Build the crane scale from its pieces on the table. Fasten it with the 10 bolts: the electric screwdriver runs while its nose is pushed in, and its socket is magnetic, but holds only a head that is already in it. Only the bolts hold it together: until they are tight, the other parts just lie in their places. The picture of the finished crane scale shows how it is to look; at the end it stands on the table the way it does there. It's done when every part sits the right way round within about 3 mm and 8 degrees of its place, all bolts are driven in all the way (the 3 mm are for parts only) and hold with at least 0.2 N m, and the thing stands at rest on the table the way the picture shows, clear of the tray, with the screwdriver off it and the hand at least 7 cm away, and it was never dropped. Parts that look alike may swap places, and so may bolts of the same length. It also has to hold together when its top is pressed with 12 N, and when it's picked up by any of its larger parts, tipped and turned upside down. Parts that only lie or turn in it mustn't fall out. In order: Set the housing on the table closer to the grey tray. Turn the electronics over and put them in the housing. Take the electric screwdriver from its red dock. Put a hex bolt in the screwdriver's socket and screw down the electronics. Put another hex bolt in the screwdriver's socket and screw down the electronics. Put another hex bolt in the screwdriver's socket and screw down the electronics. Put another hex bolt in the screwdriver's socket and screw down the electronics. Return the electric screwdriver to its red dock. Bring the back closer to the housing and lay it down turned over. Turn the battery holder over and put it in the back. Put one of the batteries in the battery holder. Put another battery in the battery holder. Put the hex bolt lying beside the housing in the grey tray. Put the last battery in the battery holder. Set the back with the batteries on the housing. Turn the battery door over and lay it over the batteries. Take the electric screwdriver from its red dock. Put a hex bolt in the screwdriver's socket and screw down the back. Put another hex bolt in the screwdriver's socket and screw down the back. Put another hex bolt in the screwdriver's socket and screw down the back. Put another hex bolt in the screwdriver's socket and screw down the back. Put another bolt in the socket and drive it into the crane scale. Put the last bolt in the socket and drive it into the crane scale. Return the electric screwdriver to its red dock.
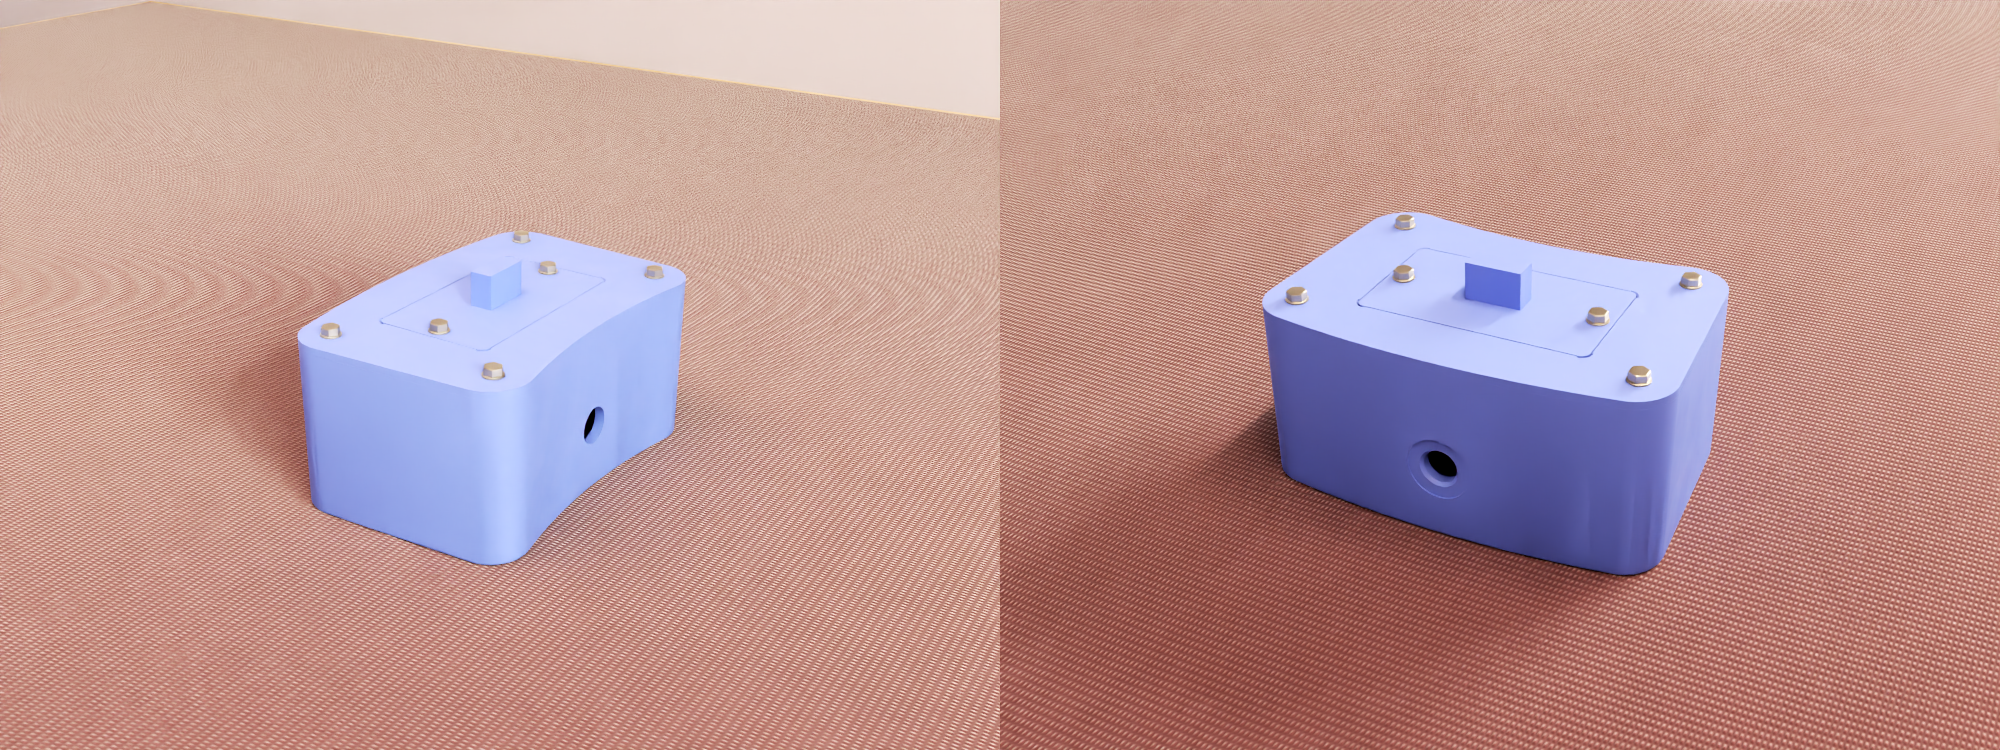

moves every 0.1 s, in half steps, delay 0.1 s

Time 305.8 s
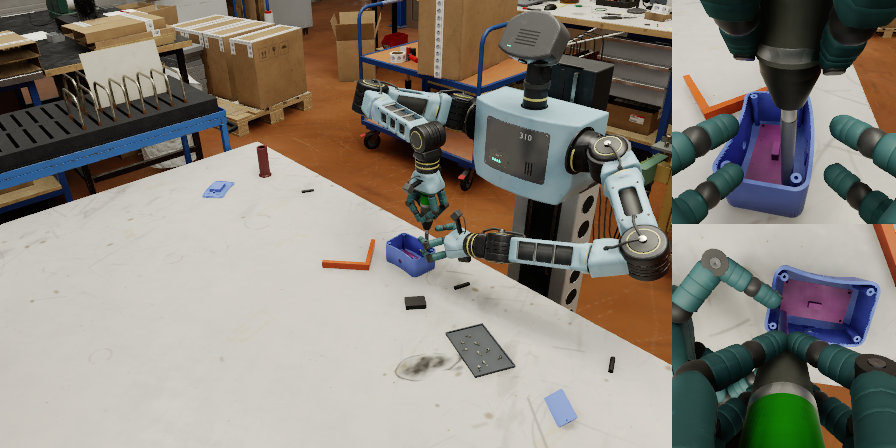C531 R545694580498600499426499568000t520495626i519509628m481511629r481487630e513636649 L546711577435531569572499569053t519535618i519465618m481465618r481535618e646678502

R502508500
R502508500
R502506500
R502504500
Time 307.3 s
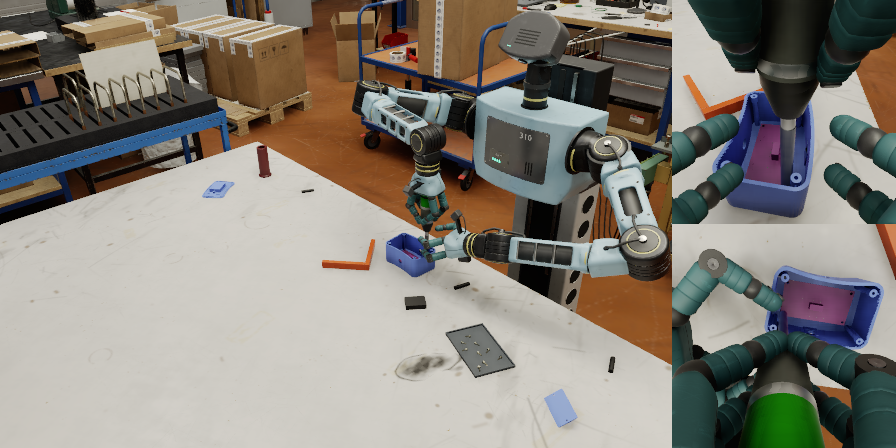C531 R545695579498600499426499568000t520495626i519508628m481511629r481487630e513637649 L546711577435531569572499569053t519535618i519465618m481465618r481535618e646678502

hold
R504500503
R501500504
hold
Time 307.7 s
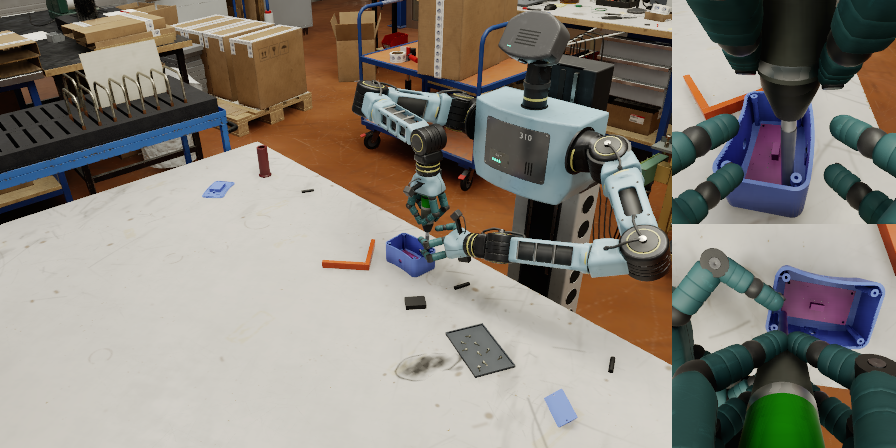C531 R545696579498600499426499568000t520495626i519508628m481511629r481487630e513637648 L546711577435531569572499569053t519535618i519465618m481465618r481535618e646678502

R499498504
R500498502
R498498502
R498500500
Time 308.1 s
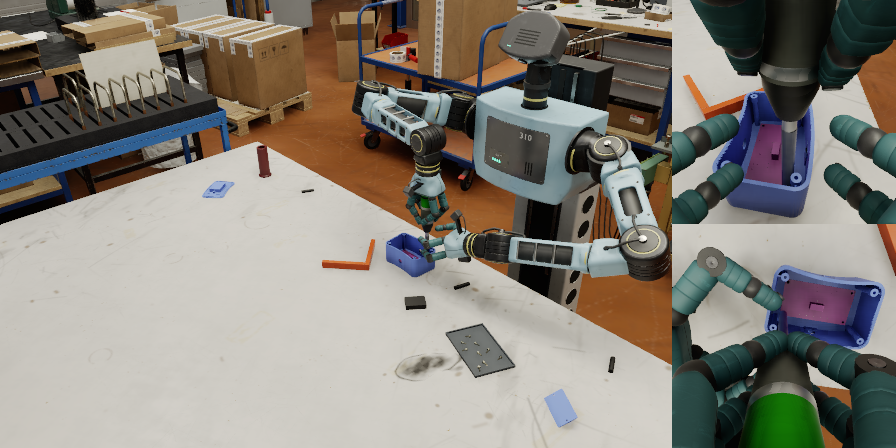C531 R545696580498600499426499568000t520495626i519508628m481511629r481487630e513637649 L546711577435531569572499569053t519535618i519465618m481465618r481535618e646678502

R500500498
R502500498
R504500499
R506500501
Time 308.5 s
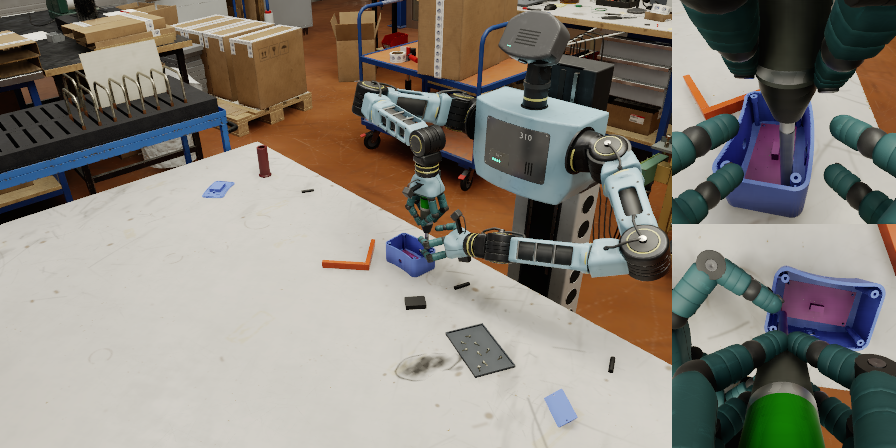C531 R545696579499600499426500568000t520495626i519508628m481511629r481487630e513637648 L546711577435531569572499569053t519535618i519465618m481465618r481535618e646678502

hold
R505500505
R503500507
R499500506
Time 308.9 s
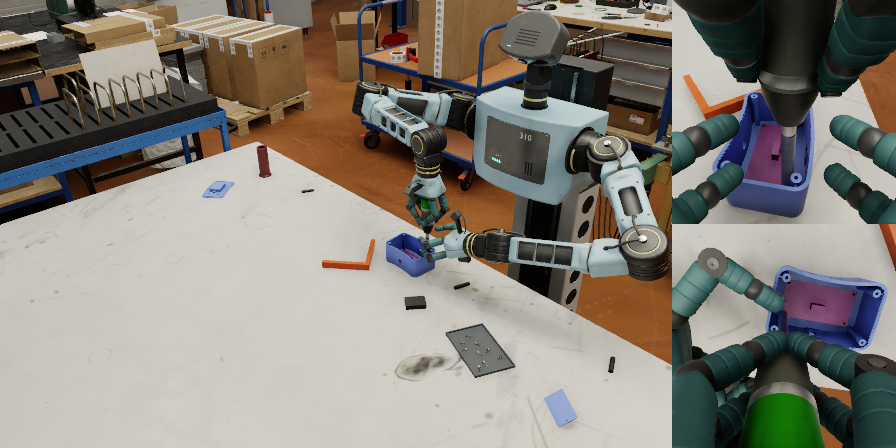C531 R545697579498600499427499568000t520495626i519508628m481511629r481487630e513637648 L546711577435531569572499569053t519535618i519465618m481465618r481535618e646678502

hold
R496500501
R496500499
R498500498
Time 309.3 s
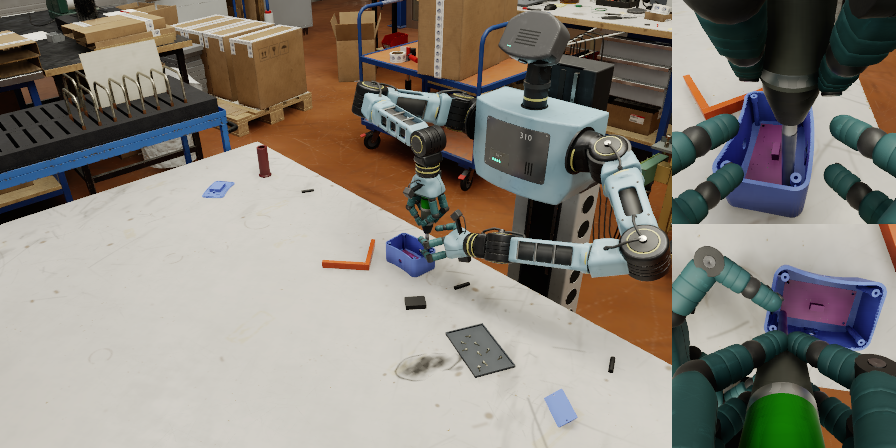C531 R545697580498600499426500568000t520495626i519508628m481511629r481487630e513638649 L546711577435531569572499569053t519535618i519465618m481465618r481535618e646678502

R501498496
R503498496
R505500497
R504500501
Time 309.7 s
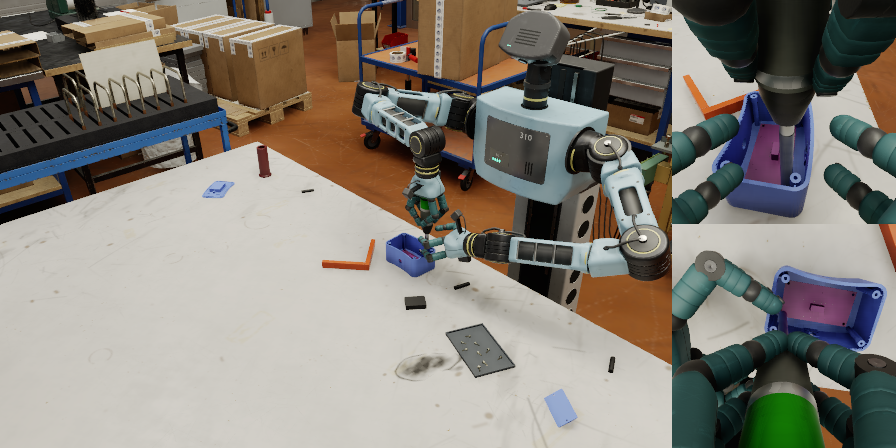C531 R545697579499600499426500568000t520495626i519508628m481511629r481487630e513638648 L546711577435531569572499569053t519535618i519465618m481465618r481535618e646678502

R503500505
R501498504
hold
hold
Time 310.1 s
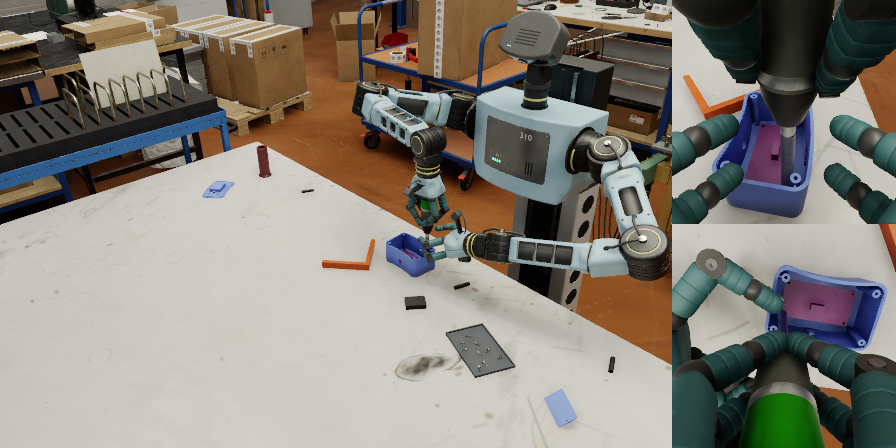C531 R545697579498600500426499568000t520495626i519508628m481511629r481487630e513638648 L546711577435531569572499569053t519535618i519465618m481465618r481535618e646678502

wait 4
R502502502
R502508502
R502514502
R500518502
R500520500
